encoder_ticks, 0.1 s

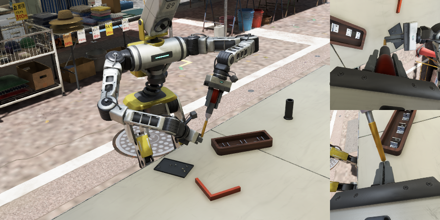R joints 65 32 -76 73 -61 66 -78, 481 -37 95, -19 74 -64, 97 25 0, 2. L joints 96 40 -90 105 -81 64 57, 458 48 230, 15 -46 -87, -17 -88 44, 35. Torso joints 382. Base. Camera 1668 -807 930, -80 41 -43, 48 87 -6
2784,2409,1179,2883,1348,2799,1165,2,3136,2503,1024,3248,1124,2773,2695,35,382,0,0,2048

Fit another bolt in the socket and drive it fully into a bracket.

2784,2408,1180,2884,1351,2798,1165,4,3135,2503,1024,3250,1122,2770,2697,25,382,0,0,2048
